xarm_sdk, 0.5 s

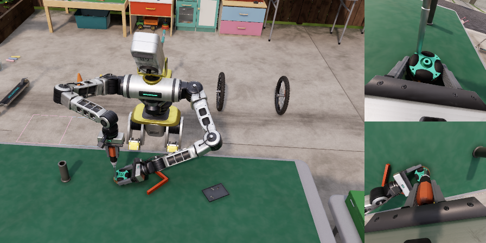R 437 -122 189, 0 0 -100, 0 -100 0, 30. L 412 -99 14, 11 -89 -44, -99 -12 0, 78. Base. Camera 1525 248 1286, -78 -4 -62, -9 99 5
right.set_servo_cartesian([436.9, -121.7, 188.6, -179.8, 0.0, 0.1])
right.set_gripper_position(234)
left.set_servo_cartesian([411.6, -98.7, 14.4, -179.6, -63.8, -83.6])
left.set_gripper_position(605)
base.move(0.0, 0.0, 0.0)

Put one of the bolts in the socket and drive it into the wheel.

right.set_servo_cartesian([436.9, -121.6, 193.5, -179.9, 0.1, 0.0])
right.set_gripper_position(0)
left.set_servo_cartesian([411.4, -98.8, 11.4, -179.5, -63.9, -83.5])
left.set_gripper_position(528)
